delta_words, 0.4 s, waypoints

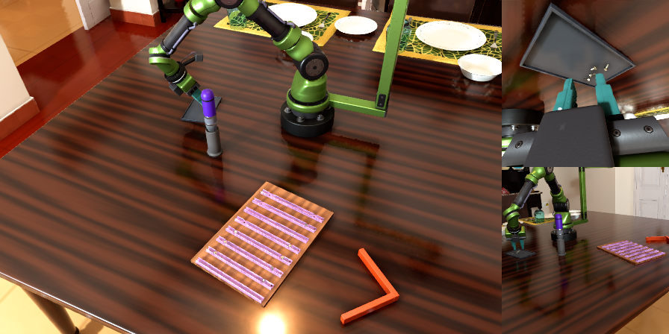R -203 774 1191, 41 86 29, -58 0 82, 30. Camera 819, -3 68 74, 100 4 0

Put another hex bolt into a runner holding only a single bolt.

R right 22 down 11 away 28 tipnear 1 cw 5 tipleft 2
